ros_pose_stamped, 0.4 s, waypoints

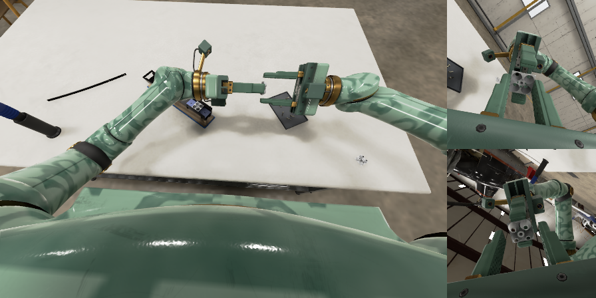R 440 -84 200, 0 100 0, -71 0 -71, 46. L 441 -62 198, 0 -100 1, -71 0 71, 30. Base. Camera 166 4 484, 36 2 -93, 7 -100 0
right_pose: {position: {x: 0.4402, y: -0.0842, z: 0.2003}, orientation: {x: -0.654, y: 0.272, z: 0.270, w: 0.652}}
right_gripper: {position: 0.0458}
left_pose: {position: {x: 0.4414, y: -0.0624, z: 0.1983}, orientation: {x: 0.651, y: -0.267, z: 0.273, w: 0.656}}
left_gripper: {position: 0.0300}
base: {forward: 0.0000, left: 0.0000, turn_left: 0.000}

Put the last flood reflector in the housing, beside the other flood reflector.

right_pose: {position: {x: 0.4491, y: -0.1507, z: 0.2079}, orientation: {x: -0.759, y: 0.253, z: 0.191, w: 0.569}}
left_pose: {position: {x: 0.4416, y: -0.0359, z: 0.1891}, orientation: {x: 0.698, y: -0.279, z: 0.248, w: 0.611}}
left_gripper: {position: 0.0251}
